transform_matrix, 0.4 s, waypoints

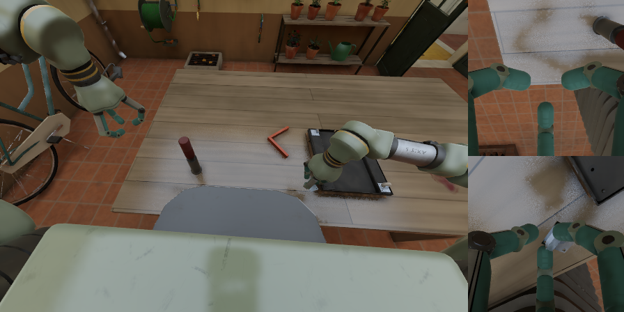R 340 -258 835, -1 3 -100, -93 -37 0, 18, tips 0 -17 145, 16 8 145, -15 7 145. L 391 342 1022, 0 -1 -100, 46 -89 0, 34, tips 0 25 133, 21 -13 132, -22 -13 132. Base. Camera 94 5 1368, 53 4 -85, 7 -100 0
right matrix: 0.369 -0.929 -0.013 0.340 -0.929 -0.369 0.026 -0.258 -0.029 0.002 -1.000 0.835; gripper: 0.018; thumb: 0.000 -0.017 0.145; index: 0.016 0.008 0.145; middle: -0.015 0.007 0.145
left matrix: 0.887 0.462 -0.003 0.391 0.461 -0.887 -0.005 0.342 -0.005 0.003 -1.000 1.022; gripper: 0.034; thumb: 0.000 0.025 0.133; index: 0.021 -0.013 0.132; middle: -0.022 -0.013 0.132
base: 0.000 0.000 0.000

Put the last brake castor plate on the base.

right matrix: -0.349 -0.937 -0.019 0.345 -0.937 0.348 0.037 -0.296 -0.028 0.031 -0.999 0.845; gripper: 0.015; index: 0.013 0.008 0.144; middle: -0.012 0.007 0.144
left matrix: 0.887 0.461 -0.003 0.391 0.461 -0.887 -0.005 0.342 -0.005 0.003 -1.000 1.022
